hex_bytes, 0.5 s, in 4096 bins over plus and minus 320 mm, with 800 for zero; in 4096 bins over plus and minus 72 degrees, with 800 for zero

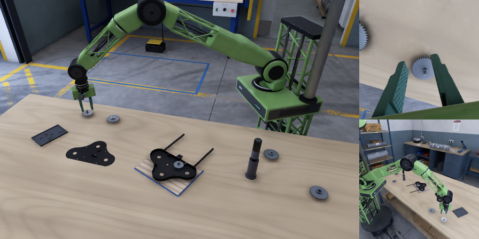R -495 864 1285, 0 100 -1, -91 0 -41, 38. Base. Camera 923, 0 59 81, 100 0 0

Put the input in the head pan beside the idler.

6FD81686C803805842A23800800800
